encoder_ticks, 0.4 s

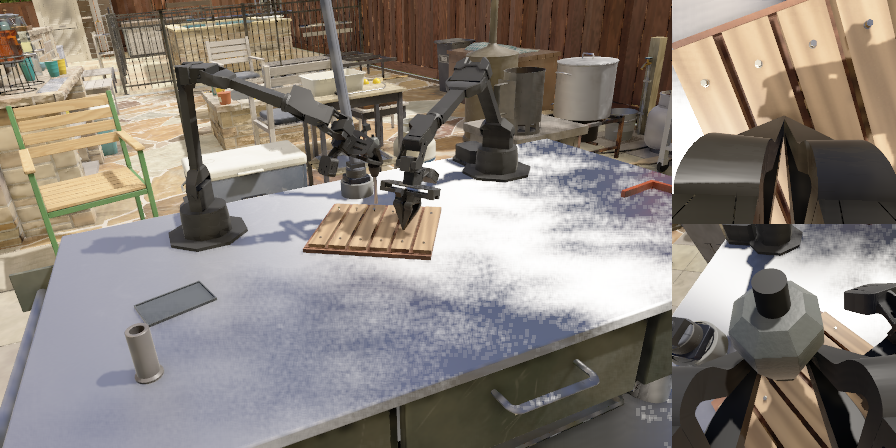R joints 61 3 110 46 41 -72, 197 -22 160, -16 68 -71, 97 23 0, 31. L joints 59 38 70 0 57 0, 349 -18 36, 12 -22 -97, -86 -52 1, 0. Camera 1384 -551 574, -86 29 -41, 35 93 -8
2744,2086,3299,2576,2511,1234,31,2722,2480,2850,2051,2698,2050,0

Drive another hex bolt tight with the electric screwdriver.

2744,2087,3305,2582,2509,1225,26,2722,2479,2849,2051,2698,2050,0
